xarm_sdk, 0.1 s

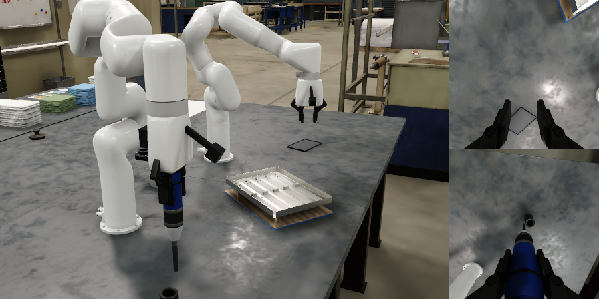R 449 -634 1072, 0 0 -100, 9 -100 0, 38. L 419 402 960, 0 0 -100, -92 -40 0, 40. Camera 911 -1338 1432, -42 85 -32, 90 44 -1
right.set_servo_cartesian([449.3, -634.4, 1071.8, 179.8, -0.2, 5.1])
right.set_gripper_position(358)
left.set_servo_cartesian([419.5, 402.0, 960.3, -179.8, 0.0, -66.5])
left.set_gripper_position(382)

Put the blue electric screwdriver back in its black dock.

right.set_servo_cartesian([444.8, -657.4, 1058.7, 179.6, -0.2, 5.0])
right.set_gripper_position(11)
left.set_servo_cartesian([419.5, 402.0, 960.2, -179.8, -0.1, -66.5])
